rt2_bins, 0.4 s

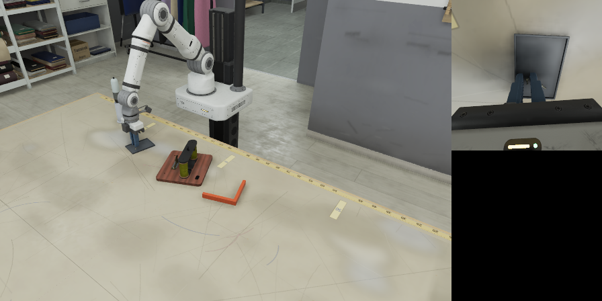R 550 8 15, 1 0 -100, 12 99 0, 11. Base. Camera 1359 1109 844, -67 -49 -55, -59 81 0

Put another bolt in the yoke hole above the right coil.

0 128 128 128 128 128 128 254 128 128 128
